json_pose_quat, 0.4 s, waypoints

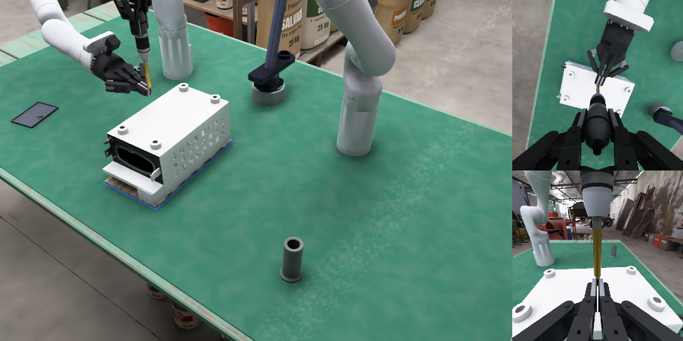R 400 -97 191, 0 99 -15, 100 0 0, 2. L 400 -74 369, 1 0 -100, -94 -34 -1, 29. Camera 1078 749 826, -61 -45 -65, -60 80 1
{"right": {"position": [0.400, -0.097, 0.191], "rotation": [0.462, -0.536, -0.535, -0.461], "gripper": 0.002}, "left": {"position": [0.400, -0.074, 0.369], "rotation": [0.002, -0.819, 0.573, -0.003], "gripper": 0.029}}

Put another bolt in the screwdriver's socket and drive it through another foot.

{"right": {"position": [0.400, -0.097, 0.193], "rotation": [0.464, -0.535, -0.534, -0.462], "gripper": 0.000}, "left": {"position": [0.400, -0.074, 0.364], "rotation": [0.001, -0.819, 0.573, -0.001], "gripper": 0.000}}
